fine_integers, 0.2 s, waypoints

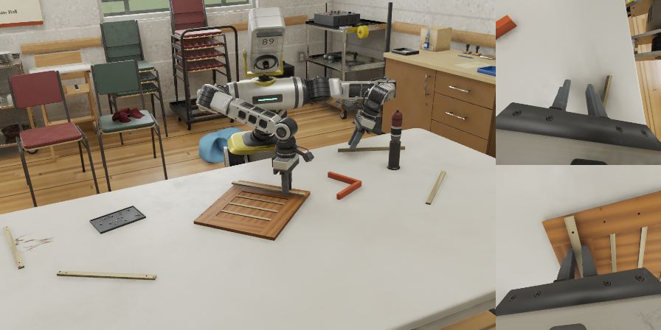R 517 -13 30, 0 0 -100, 83 -55 0, 14. L 256 298 59, -7 -41 -91, -99 16 0, 30. Base. Camera 1919 -301 734, -91 11 -39, 14 99 -5
51719,-1338,3000,-27692,-14818,9,1350,25624,29802,5936,18037,-21241,3981,2990,0,0,0

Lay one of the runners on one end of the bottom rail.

51746,-1139,2800,-27695,-14820,12,0,25724,29886,6036,18027,-21287,4031,2990,-5,-1,-1
